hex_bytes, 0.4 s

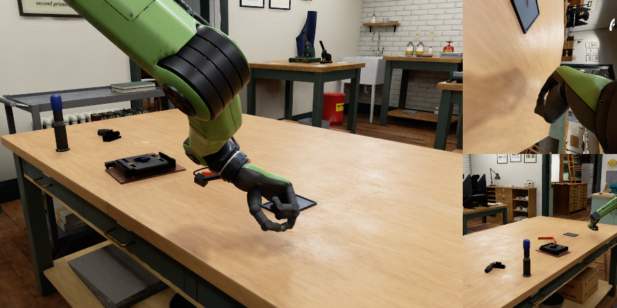R 92 345 641, 27 68 -68, 91 5 41, 0, tips 18 41 106, 19 54 107, 6 44 71, -10 41 63. Base. Camera 389, 0 29 96, 100 1 0

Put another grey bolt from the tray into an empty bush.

B5572B506742A50617FFF800800800800800800800800800800800800800800800
